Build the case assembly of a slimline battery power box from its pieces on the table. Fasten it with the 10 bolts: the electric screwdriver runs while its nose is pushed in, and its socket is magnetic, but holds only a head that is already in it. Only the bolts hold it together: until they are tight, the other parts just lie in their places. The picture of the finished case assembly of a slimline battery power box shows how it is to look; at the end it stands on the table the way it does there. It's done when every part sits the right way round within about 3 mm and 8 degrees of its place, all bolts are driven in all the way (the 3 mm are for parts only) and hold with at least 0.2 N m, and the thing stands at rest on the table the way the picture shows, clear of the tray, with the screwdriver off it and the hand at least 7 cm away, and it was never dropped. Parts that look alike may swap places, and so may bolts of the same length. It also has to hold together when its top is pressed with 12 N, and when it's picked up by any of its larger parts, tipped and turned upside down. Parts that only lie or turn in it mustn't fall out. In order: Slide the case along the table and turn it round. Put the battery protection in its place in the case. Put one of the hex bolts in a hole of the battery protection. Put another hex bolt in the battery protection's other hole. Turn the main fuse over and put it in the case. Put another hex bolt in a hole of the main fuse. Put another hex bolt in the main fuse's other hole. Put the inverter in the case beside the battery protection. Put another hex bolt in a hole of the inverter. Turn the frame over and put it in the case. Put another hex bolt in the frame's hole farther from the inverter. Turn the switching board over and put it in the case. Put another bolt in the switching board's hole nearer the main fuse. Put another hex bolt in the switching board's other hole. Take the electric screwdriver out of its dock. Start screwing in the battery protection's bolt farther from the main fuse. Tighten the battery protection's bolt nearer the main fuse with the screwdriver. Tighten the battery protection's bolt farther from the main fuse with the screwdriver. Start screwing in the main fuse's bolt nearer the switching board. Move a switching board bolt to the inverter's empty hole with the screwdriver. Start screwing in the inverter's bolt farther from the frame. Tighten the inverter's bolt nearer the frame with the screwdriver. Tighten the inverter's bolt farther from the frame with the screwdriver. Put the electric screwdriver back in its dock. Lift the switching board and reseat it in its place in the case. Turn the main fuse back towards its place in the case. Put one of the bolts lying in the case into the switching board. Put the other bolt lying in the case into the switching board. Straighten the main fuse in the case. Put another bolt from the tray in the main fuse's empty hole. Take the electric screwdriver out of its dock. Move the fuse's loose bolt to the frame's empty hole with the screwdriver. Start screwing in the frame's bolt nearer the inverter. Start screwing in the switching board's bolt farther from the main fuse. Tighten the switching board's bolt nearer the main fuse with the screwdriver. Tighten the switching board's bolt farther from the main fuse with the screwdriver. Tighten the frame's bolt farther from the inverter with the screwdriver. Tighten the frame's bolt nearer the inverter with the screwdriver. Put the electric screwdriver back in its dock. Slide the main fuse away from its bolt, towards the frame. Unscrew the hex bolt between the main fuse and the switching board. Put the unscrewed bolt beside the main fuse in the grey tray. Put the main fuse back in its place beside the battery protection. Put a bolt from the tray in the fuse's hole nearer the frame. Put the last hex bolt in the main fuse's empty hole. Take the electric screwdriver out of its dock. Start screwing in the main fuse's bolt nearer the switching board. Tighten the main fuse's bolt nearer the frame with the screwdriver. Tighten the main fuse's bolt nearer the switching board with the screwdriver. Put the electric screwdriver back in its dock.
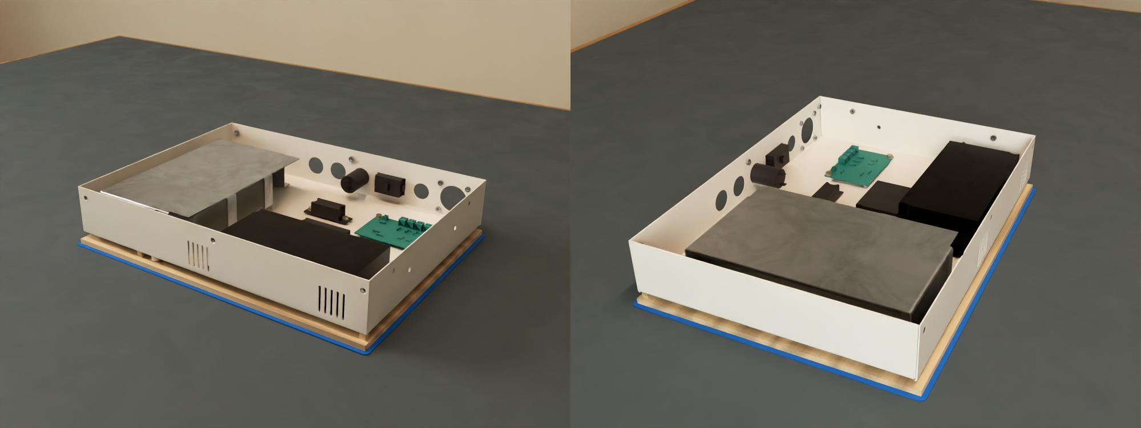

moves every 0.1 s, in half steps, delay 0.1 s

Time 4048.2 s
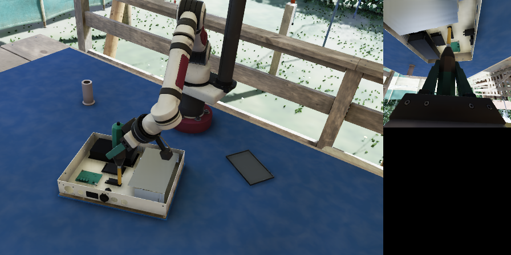C536 R463661437445577532449500414034

hold
hold
hold
hold
hold
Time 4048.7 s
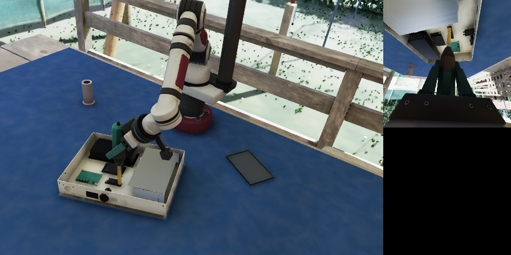C536 R463661437445577532449500414034

hold
hold
hold
hold
hold
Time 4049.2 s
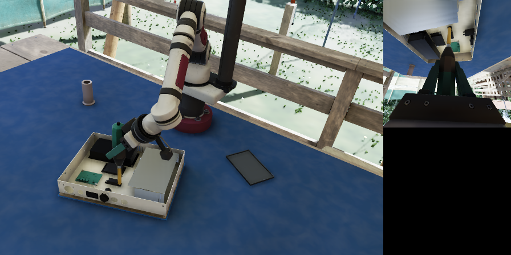C536 R463661437445577532449500414034

hold
hold
hold
hold
hold
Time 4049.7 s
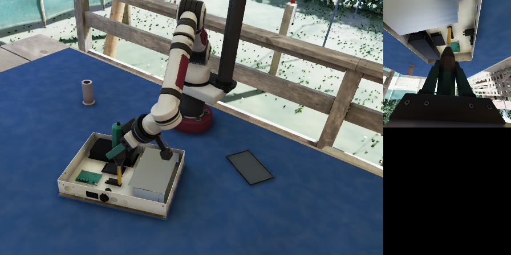C536 R463661437445577532449500414034

hold
hold
hold
hold
hold
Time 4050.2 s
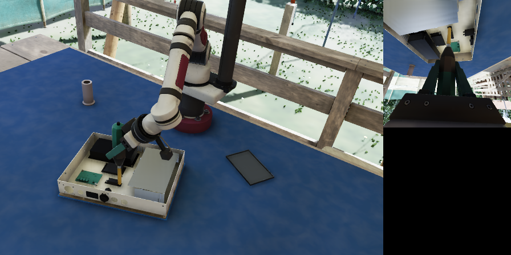C536 R463661437445577532449500414034

hold
hold
hold
hold
hold
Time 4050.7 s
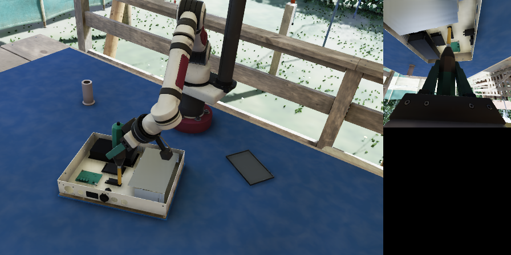C536 R463661437445577532449500414034

hold
hold
hold
hold
hold
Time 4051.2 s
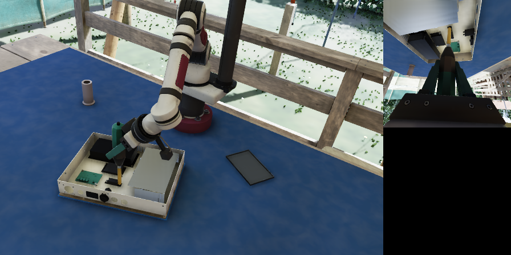C536 R463661437445577532449500414034

hold
hold
hold
hold
hold
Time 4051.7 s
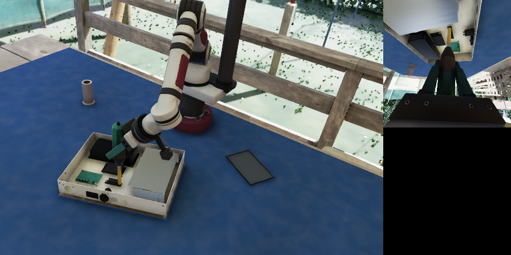C536 R463661437445577532449500414034

hold
hold
hold
hold
hold
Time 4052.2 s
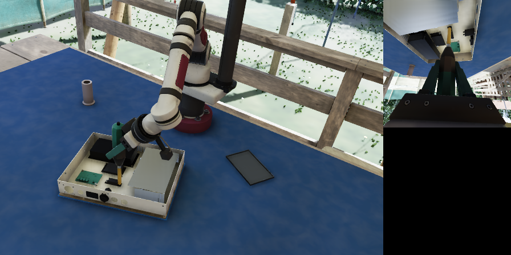C536 R463661437445577532449500414034

hold
hold
hold
hold
hold
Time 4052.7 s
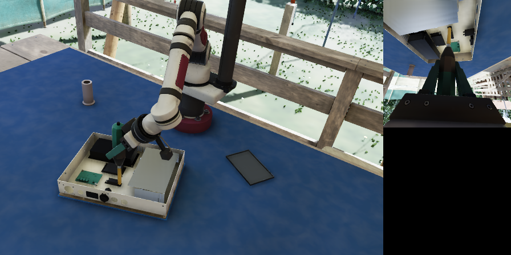C536 R463661437445577532449500414034

hold
hold
hold
hold
hold
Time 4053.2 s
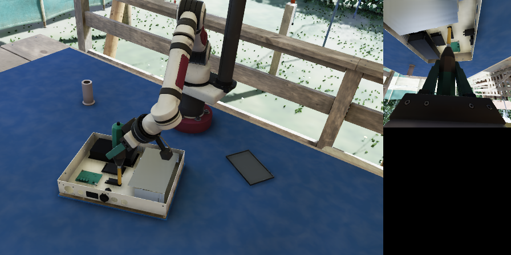C536 R463661437445577532449500414034

hold
hold
R502498501
R502500501
hold
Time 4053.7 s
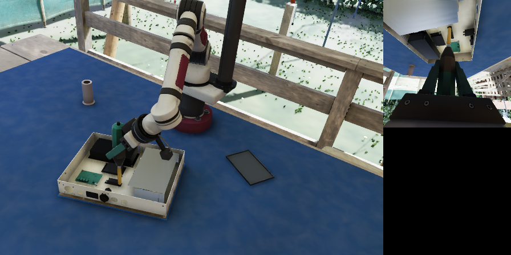C536 R463661437445577532449500414034

hold
hold
hold
hold
hold
hold
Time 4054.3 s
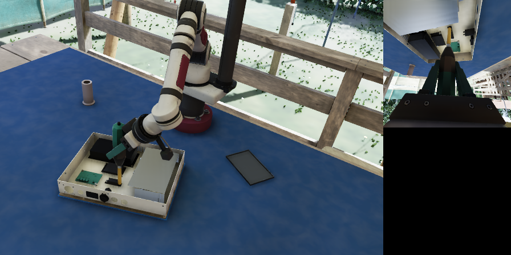C536 R463661437445577532449500414034

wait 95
R500498500
R500496500
R501496498
hold
R501500498
R501504498
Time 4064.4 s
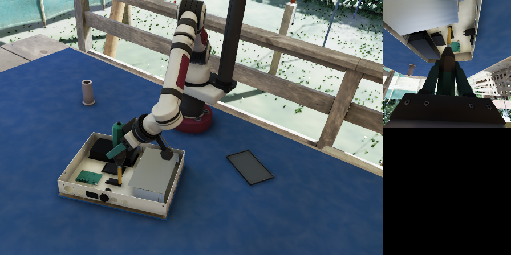C536 R463661437445577532449500414034

hold
hold
hold
hold
hold
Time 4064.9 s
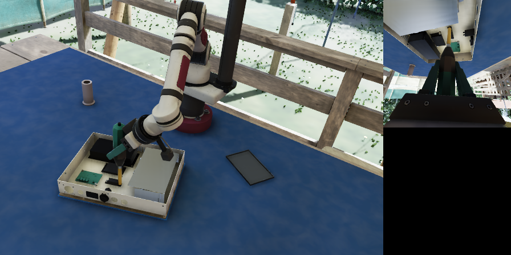C536 R463661437445577532449500414034

hold
hold
hold
hold
hold
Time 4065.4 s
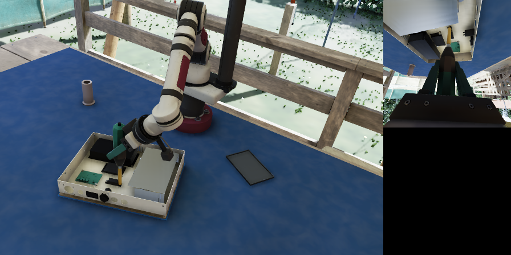C536 R463661437445577532449500414034

hold
hold
hold
hold
hold
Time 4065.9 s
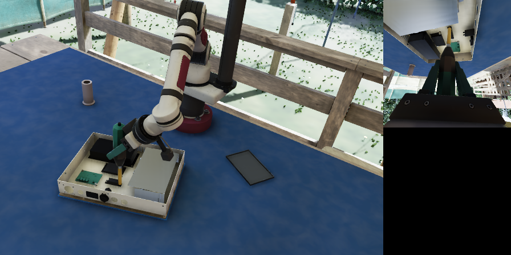C536 R463661437445577532449500414034

hold
hold
hold
hold
hold
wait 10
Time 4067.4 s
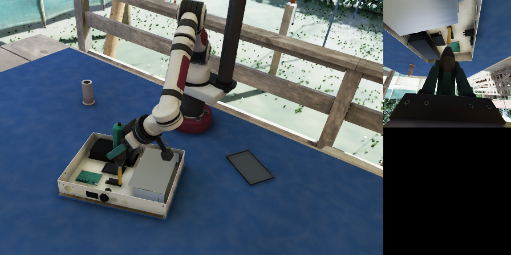C536 R463661437445577532449500414034

hold
hold
hold
hold
hold
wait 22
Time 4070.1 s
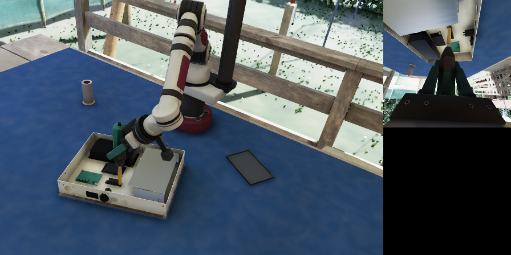C536 R463661437445577532449500414034

hold
hold
hold
hold
hold
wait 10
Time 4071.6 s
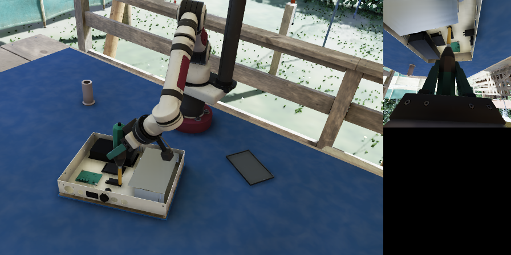C536 R463661437445577532449500414034

hold
hold
hold
hold
hold
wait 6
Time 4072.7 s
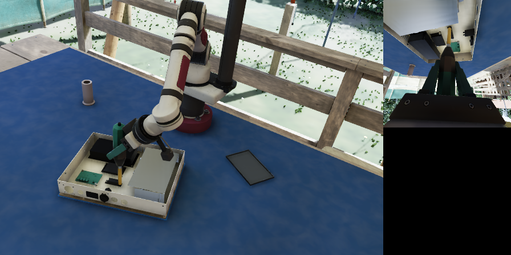C536 R463661437445577532449500414034

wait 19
R500502500
R500506500
R497508500
R498508499
R500508500
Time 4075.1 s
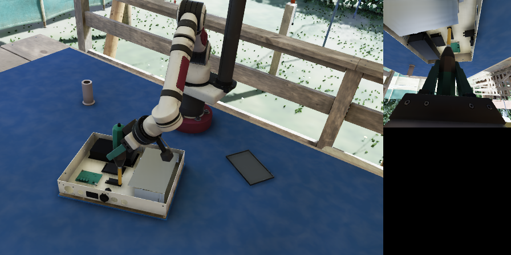C536 R463662437445577532449500414034

hold
R499506502
hold
hold
hold
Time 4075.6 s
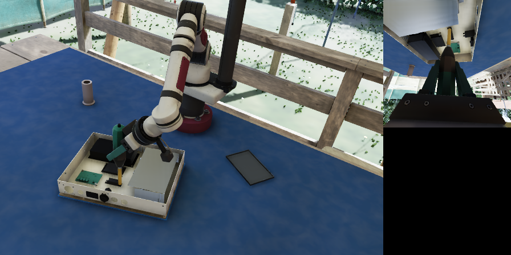C536 R463662437445577532449500414034

R500504500
R500498500
R500494500
R500496500
hold
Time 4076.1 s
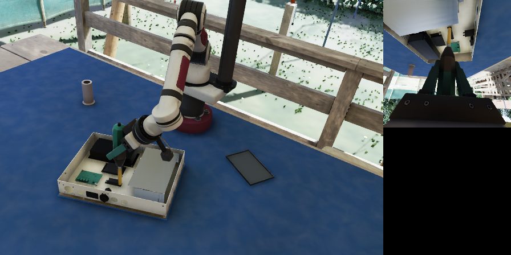C536 R463661437445577532449500414034

hold
hold
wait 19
R500504500
R499508502
R499508502
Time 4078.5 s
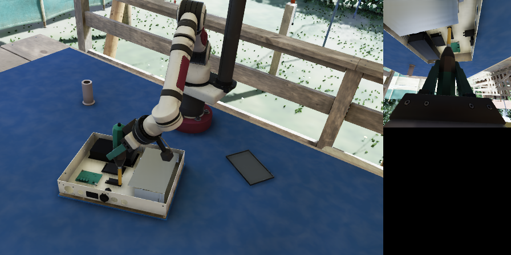C536 R463662437445577532449500414034

R499508502
R499508502
R499508502
hold
hold
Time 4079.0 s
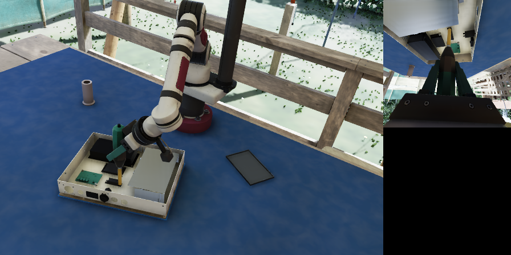C536 R463663437445577532449500414034

R497508500
hold
hold
R499508502
hold
